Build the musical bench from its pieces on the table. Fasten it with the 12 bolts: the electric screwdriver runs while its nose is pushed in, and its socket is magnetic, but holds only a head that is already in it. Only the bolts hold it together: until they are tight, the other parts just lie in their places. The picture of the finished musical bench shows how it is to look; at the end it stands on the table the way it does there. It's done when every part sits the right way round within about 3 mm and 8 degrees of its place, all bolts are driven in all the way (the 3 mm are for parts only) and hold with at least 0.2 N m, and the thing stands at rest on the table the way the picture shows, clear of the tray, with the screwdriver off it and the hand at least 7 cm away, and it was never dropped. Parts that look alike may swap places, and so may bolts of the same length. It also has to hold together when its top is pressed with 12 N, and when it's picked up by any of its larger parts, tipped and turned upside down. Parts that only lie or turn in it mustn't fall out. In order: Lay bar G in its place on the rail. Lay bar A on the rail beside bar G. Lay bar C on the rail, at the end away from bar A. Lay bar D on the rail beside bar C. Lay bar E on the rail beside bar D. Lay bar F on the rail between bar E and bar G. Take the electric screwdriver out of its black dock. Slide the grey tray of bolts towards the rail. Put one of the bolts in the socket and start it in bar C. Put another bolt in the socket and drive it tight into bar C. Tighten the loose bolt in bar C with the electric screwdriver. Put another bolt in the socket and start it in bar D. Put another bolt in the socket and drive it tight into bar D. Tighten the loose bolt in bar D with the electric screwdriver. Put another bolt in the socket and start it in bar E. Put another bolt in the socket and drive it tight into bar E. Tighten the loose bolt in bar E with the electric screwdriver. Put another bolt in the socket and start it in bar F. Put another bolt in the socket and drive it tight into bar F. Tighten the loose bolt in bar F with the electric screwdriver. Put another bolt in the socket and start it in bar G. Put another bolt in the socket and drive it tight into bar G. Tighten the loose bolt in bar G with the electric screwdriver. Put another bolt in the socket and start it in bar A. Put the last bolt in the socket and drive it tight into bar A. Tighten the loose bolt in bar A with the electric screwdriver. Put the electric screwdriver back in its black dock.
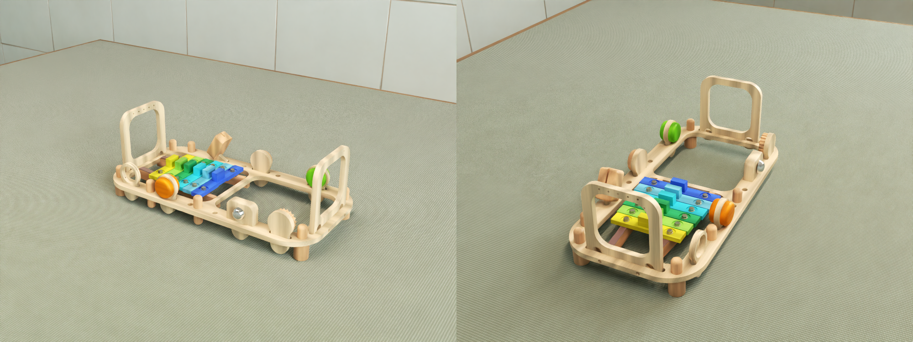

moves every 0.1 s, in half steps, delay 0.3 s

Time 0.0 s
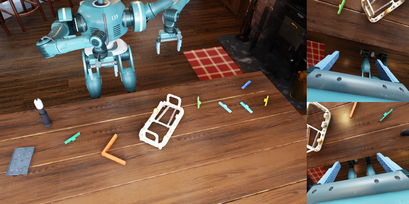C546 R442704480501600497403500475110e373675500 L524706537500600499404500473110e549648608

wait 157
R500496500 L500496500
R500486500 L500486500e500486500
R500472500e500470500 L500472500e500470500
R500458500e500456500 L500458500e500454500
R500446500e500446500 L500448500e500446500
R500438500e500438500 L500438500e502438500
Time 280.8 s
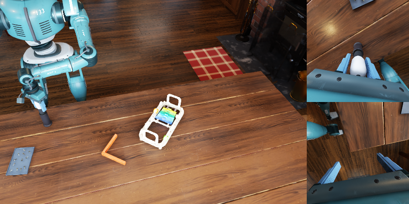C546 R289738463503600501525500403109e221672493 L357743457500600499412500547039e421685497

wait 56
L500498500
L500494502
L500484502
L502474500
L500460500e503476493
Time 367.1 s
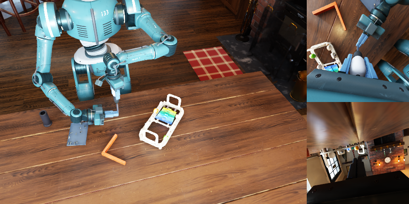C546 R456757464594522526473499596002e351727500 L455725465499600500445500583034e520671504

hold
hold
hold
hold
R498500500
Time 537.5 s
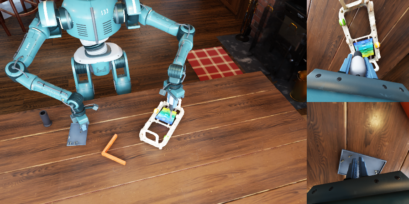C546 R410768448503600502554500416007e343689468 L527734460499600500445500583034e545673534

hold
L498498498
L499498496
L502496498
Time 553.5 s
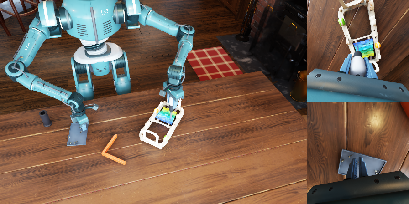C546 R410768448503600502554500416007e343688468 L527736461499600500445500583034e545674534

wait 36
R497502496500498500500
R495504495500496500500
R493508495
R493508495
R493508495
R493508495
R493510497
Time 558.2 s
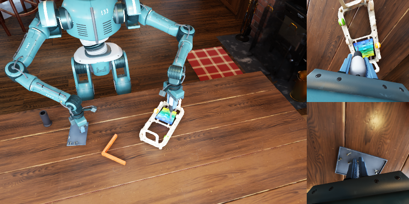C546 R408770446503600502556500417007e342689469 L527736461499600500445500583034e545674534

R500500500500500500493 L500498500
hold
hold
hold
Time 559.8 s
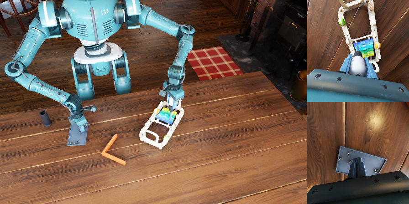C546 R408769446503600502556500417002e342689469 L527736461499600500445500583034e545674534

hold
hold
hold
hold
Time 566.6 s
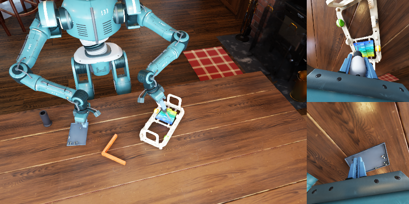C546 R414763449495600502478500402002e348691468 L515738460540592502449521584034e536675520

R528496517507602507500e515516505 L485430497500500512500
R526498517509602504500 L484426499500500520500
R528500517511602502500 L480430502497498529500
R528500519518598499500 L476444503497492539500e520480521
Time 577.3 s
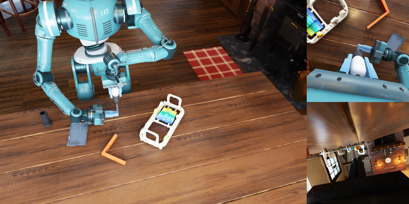C546 R456758464594523526474499596002e351727502 L456724464500600499404500474034e519677504

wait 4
L500500500
hold
L502500500
hold
L500500502
hold
L496498503
hold
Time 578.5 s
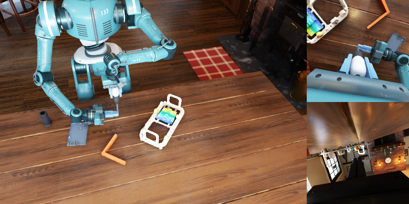C546 R456758464594523526474499596002e351727502 L456725464500600499404500474034e519677505

L498498498
L501500496
L504500497
L504500499
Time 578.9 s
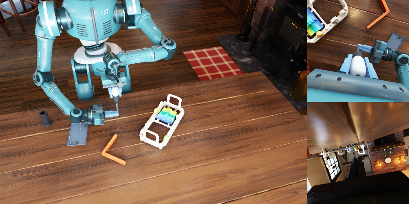C546 R456758464594523526474499596002e351727502 L456724464500600499404500474034e519677504

L502498502
L500498502
hold
hold
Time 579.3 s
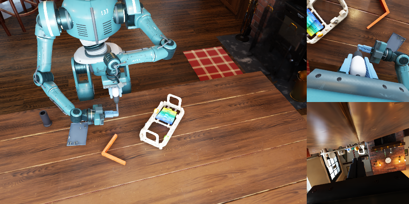C546 R456758464594523526474499596002e351727502 L456725464500600499404499474034e519677505

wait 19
L500500500
L500500502
hold
L501500504
L498500502
hold
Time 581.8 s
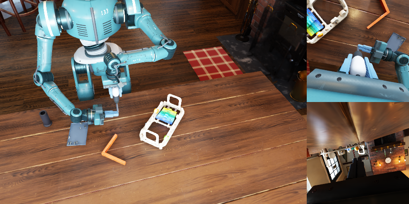C546 R456758464594523526474499596002e351727502 L456725464500600499404499474034e519677505

hold
L498498498
hold
L500498498
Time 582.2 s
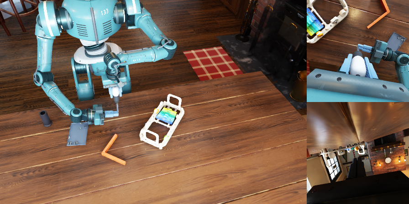C546 R456758464594523526474499596002e351727502 L456725464500600499404500474034e519677505

L502500498
L502500500
hold
L500498502
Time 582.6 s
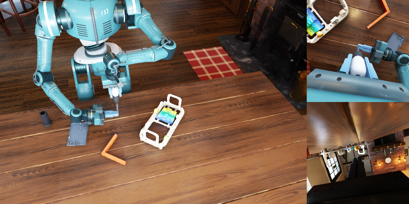C546 R456757464594523526474499596002e351727502 L456725464500600500404500474034e519677504

hold
hold
hold
hold
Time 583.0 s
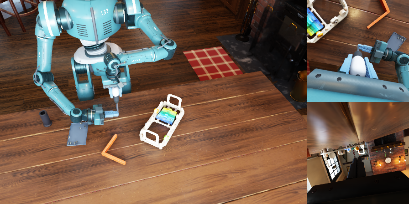C546 R456758464594523526474499596002e351727502 L456725464500600500404500474034e519677505

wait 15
L500500500500508500500
L500500498500524500500
L498500498500536498500
L498500502498538498500
L500498502498538500500
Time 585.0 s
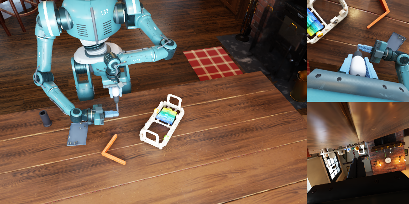C546 R456758464594523526474499596002e351727502 L456725464500600499403499476034e519677505

L500498500500538500500
L502500498502538500500
L500500500500538500500
L500500500500538500500
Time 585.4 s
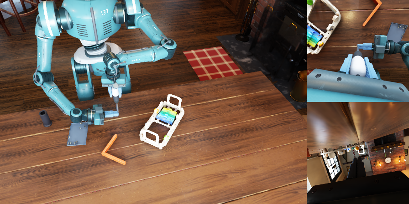C546 R456757464594523526474499596002e351727502 L456725464500600499400500502034e519677505

L498498500500538498500
L498498500500538498500
L500498502498538500500
L500498500500538500500
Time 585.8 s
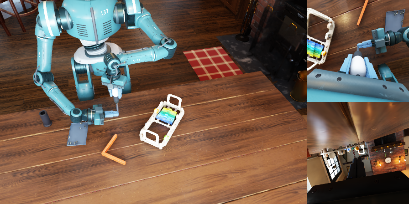C546 R456758464594523526474499596001e351727502 L455725464499600499404499530034e519676504

L500498500500538500500
L500498500500538500500e502490500
L500498500500538500500
L500498502500538500500
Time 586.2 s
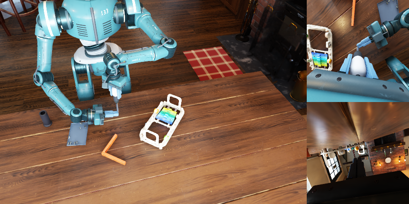C546 R456757464594523526474499596001e351727502 L455725464499600499416500555034e519675504

L500498500500538500500
L500498500500528500500
hold
hold
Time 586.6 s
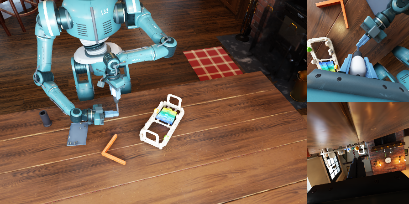C546 R456757464594523526474499596001e352727502 L455725465499600500435500576034e519674504

hold
hold
hold
hold
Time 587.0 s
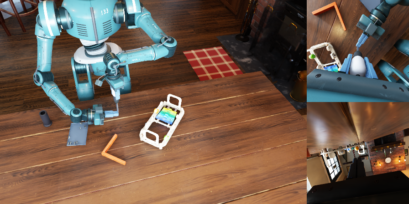C546 R456757464594523526474499596001e352727502 L455725465499600500445500583034e519674504

hold
hold
hold
hold
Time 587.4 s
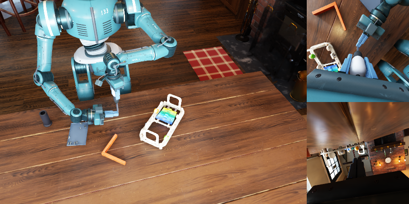C546 R456757464594523526474499596001e352727502 L455725465499600500445500583034e519674504

hold
hold
hold
hold
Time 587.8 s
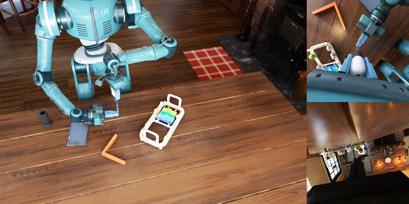C546 R456757464594523526474499596001e352727502 L455725465499600500445500583034e519674504

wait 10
R500500500500500500514
R500500500500500500507
hold
L498500502
hold
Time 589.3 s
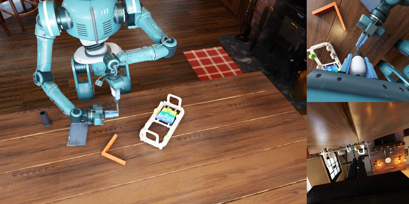C546 R456757464594523526474498596008e352727502 L455725465499600500445500583034e519674504

hold
L500498498
hold
R498500498
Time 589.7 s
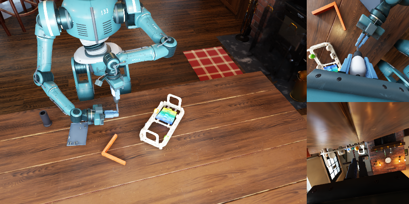C546 R456757464594523526474499596007e352727502 L455725465499600500445500583034e519674504

R493500497 L500494500
R487502496 L502490502
R478502494 L502484502
R470502492500498502500 L508480500
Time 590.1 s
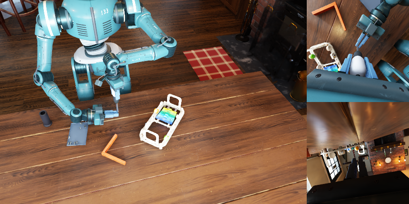C546 R456757464594523526474499596007e352727502 L455725465499600500445500583034e519674504

R459502489497494507500 L524476499
R453502487495488515500 L545476500
R449504489489476529500 L570478503
R447510490482462542500 L590480503
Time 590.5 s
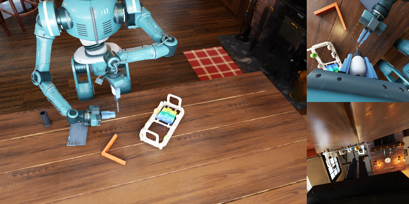C546 R450758462593524527473498596007e349726502 L456722465499600500445500583034e520672504

R447514490470450557500 L605480504e564482557
R447516488461442562500 L609482506
R444516484451438562500 L609484504
R444514482444436558500 L608488502500502500500
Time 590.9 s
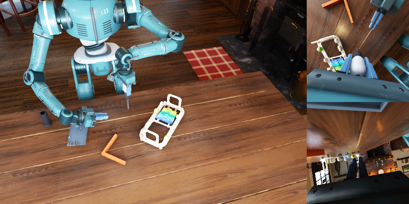C546 R440759460578548541454500589007e344719493 L472718465499600500445500583034e529670511

R445512480442432546500 L605496504
R448508475445426533500e516454464 L597506506
R452504474453418519500 L580520505
R457502476461412511500 L562534504
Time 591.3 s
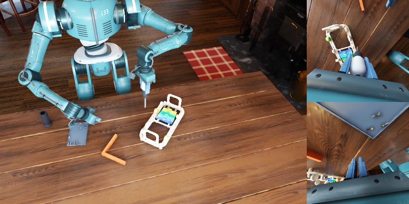C546 R429762457529588539420500559007e348707478 L495715466499600500445499584034e540667524

R459502479472412503500 L537548503
R464502480480414500500 L520548500
R466504480483416497500 L508538500
R470504481484418493500e471478495 L504522501
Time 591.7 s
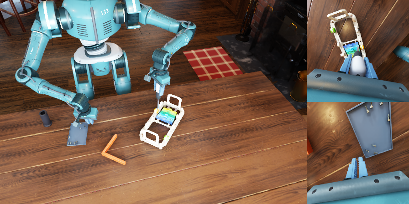C546 R420763452500599515400500503007e350699472 L510721467499600500445500584034e546668534

R475510484488424492500 L500510500
R479514486490434492500 L500502500
R484518491493452493500
R491516496495470495500
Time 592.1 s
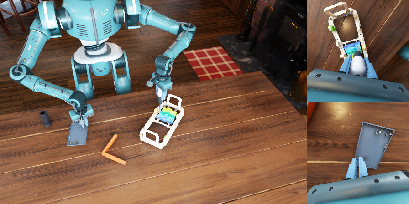C546 R413764449498600502416500445007e345695471 L512728467499600500445500584034e546671535

R496512499498486498500
R498506498500496500500
R500502500
hold
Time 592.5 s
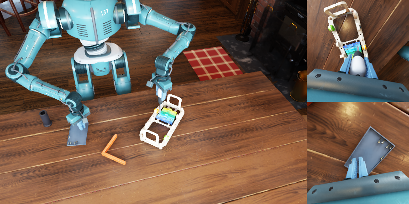C546 R410767447503600497437500422007e340694472 L512728467499600500445500584034e546671535

hold
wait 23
L502502500e502494500
L502506502
L504508501
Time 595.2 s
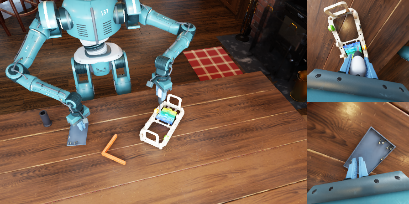C546 R410767447502600498438500422007e340694472 L512728467499600500445500584034e546671535

L504510499
L504510499
L500510500
L500508500
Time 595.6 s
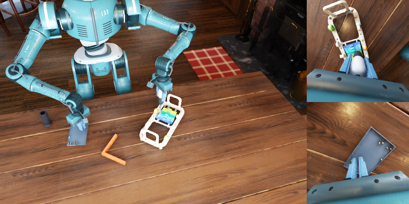C546 R410767447502600497438500422007e340695472 L513730467499600500445500584034e546671536

L500508500
L502506500
L502506500
L500506502
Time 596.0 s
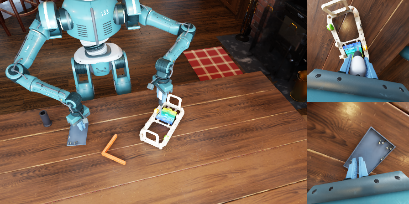C546 R410767447502600497438500422007e340695472 L513732467499600500445500584034e546672536

L500508502
L500506502
L500498500
hold
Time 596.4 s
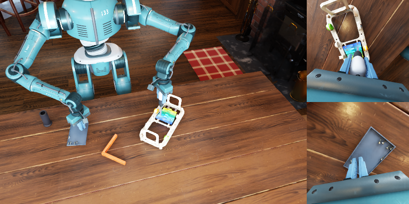C546 R410767447502600498438500422007e340695472 L513734467499600500445500584034e546672536

hold
hold
hold
hold
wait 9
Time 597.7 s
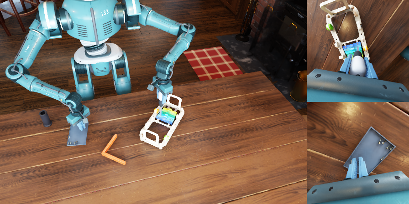C546 R410767447502600498438500422007e340695472 L513734467499600500445500584034e546673536

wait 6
L498500500
hold
L500500502
hold
L501500504
L498500502
L496500501
hold
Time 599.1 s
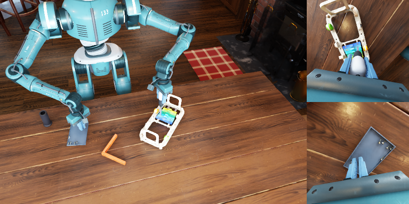C546 R410767447502600497438500422007e340695472 L513734468499600500445500584034e546673536

L498498498
L500496498
L502496498
hold
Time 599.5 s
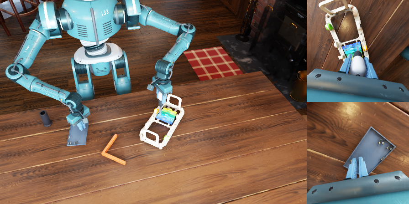C546 R410767447502600498438500422007e340695472 L513734468499600500445500584034e546673536

L502498502
hold
L500500502
hold
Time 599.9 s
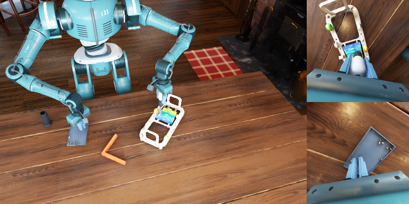C546 R410767447502600498438500422007e340695472 L513734467499600500445500584034e546673536

hold
L500500498
hold
hold
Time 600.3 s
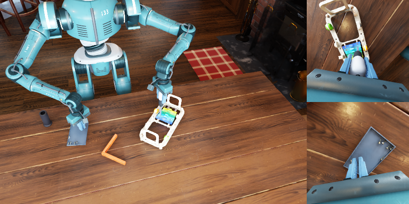C546 R410767447502600498438500422007e340695472 L513734468499600500445500584034e546673536

hold
hold
hold
hold
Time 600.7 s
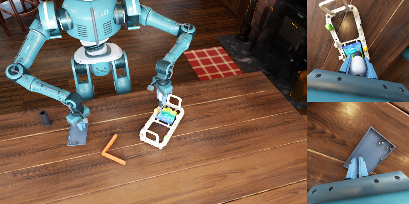C546 R410767447502600498438500422007e340695472 L513734468499600500445500584034e546673536

hold
hold
hold
hold
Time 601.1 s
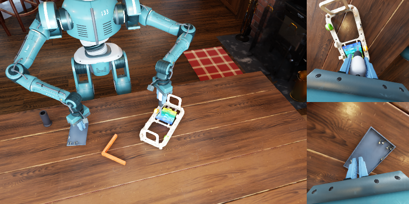C546 R410767447502600498438500422007e340695472 L513734468499600500445500584034e546673536

hold
hold
hold
hold
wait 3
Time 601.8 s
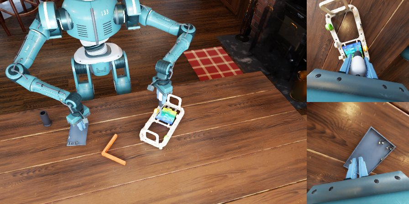C546 R410767447502600498438500422007e340695472 L513734468499600500445500584034e546673536

hold
hold
hold
hold
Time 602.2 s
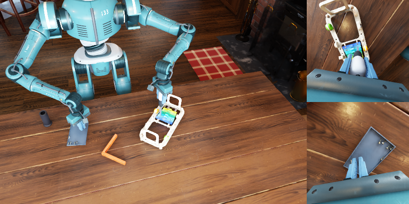C546 R410767447502600498438500422007e340695472 L513734468499600500445500584034e546673536

L500500502
L500502502
L500504502
L500504500
L498504500
L498502500
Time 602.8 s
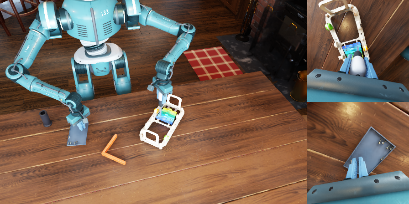C546 R410767447502600498438500422007e340695472 L513735468499600500445500584034e546673536

L500498500
hold
hold
hold
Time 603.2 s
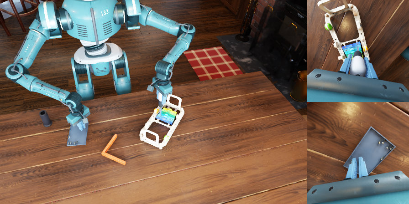C546 R410767447502600497438500422007e340695472 L513735468499600500445500584034e546673536

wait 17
L500500498
hold
L500500500
hold
L500500502
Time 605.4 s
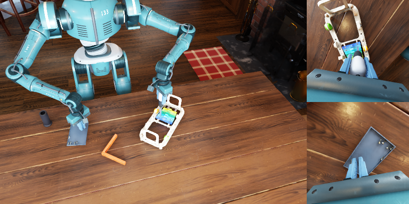C546 R410767447502600497438500422007e340695472 L513735468499600500445499584034e546673536

hold
L498500500
hold
L498500498
